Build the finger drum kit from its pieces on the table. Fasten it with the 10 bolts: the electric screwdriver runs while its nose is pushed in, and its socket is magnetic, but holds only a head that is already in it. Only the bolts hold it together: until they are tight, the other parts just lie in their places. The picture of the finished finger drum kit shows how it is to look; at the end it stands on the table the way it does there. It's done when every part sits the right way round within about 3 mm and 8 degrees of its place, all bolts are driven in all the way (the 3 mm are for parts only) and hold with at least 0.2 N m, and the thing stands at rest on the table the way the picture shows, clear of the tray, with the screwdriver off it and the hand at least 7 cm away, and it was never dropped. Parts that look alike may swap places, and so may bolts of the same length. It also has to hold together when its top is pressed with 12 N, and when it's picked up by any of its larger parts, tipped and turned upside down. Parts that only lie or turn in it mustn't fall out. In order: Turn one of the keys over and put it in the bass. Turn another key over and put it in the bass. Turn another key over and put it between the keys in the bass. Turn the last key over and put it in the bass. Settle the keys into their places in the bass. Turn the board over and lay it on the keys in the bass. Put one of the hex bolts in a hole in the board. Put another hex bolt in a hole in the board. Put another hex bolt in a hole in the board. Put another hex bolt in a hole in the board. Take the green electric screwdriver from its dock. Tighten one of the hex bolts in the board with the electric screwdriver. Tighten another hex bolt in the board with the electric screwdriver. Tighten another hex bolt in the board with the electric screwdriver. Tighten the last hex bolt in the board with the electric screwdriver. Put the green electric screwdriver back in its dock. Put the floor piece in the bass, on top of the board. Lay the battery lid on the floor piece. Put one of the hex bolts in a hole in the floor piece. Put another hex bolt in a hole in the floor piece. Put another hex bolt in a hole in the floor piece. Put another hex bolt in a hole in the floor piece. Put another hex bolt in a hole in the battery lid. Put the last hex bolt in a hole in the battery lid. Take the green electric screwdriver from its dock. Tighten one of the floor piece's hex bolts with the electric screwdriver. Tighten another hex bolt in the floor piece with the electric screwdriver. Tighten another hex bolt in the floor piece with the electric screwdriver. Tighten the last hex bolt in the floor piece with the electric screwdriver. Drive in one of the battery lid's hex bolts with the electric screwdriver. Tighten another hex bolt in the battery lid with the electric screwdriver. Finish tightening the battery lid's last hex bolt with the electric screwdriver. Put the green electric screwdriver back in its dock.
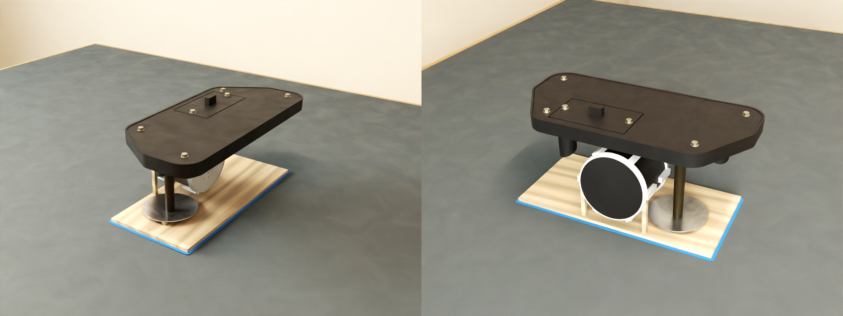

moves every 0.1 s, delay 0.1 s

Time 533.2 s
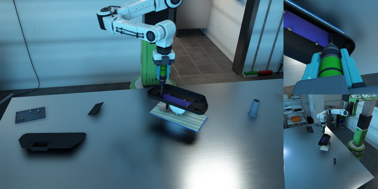C533 R528652515501600499401501487036e461596564

hold
hold
hold
hold
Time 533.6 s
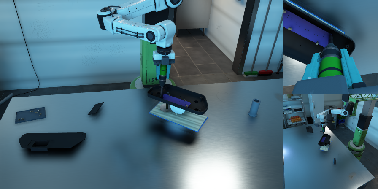C533 R528652515501600499401501487036e461596564

hold
hold
hold
hold
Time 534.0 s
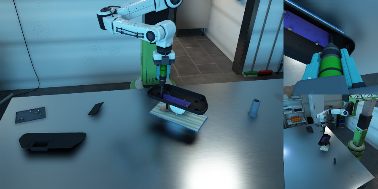C533 R528652515501600499401501487036e461596564

hold
hold
hold
hold
